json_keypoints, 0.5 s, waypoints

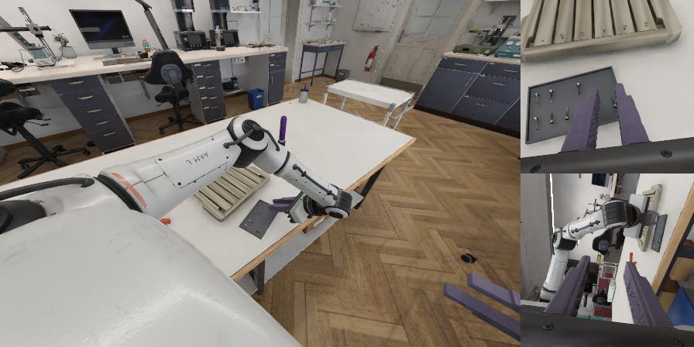R 433 -177 980, 0 100 0, 1 0 -100, 46. L 491 267 804, 0 77 -64, 100 0 0, 21. Base. Head 38 42. Camera 136 52 1338, 58 46 -67, 62 -78 0
{"right": {"points": [433.2, -296.9, 979.8, 432.8, -176.8, 1012.6, 433.2, -176.9, 946.6]}, "left": {"points": [490.5, 174.5, 880.3, 511.4, 266.8, 803.7, 470.3, 267.0, 803.7]}, "base": [0.0, 0.0, 0.000], "head": [0.670, 0.736]}

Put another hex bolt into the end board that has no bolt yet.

{"right": {"points": [433.0, -296.7, 979.7, 432.6, -176.7, 1012.6, 432.9, -176.8, 946.5]}, "left": {"points": [490.1, 175.2, 875.8, 511.5, 267.0, 798.8, 470.4, 267.4, 798.8]}, "head": [0.673, 0.736]}
